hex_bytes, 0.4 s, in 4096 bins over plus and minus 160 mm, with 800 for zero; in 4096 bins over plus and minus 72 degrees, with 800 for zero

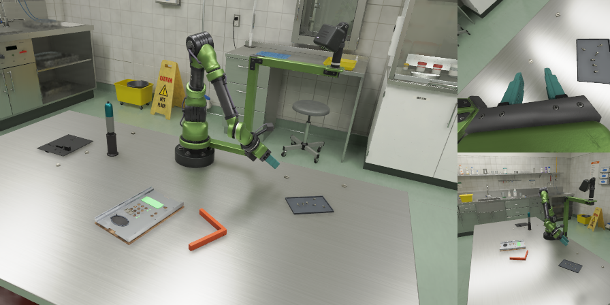R 205 605 1171, 67 67 32, 42 1 -91, 44. Camera 703, 3 44 90, 100 -7 0

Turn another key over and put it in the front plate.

94B786B768AC8BB774891
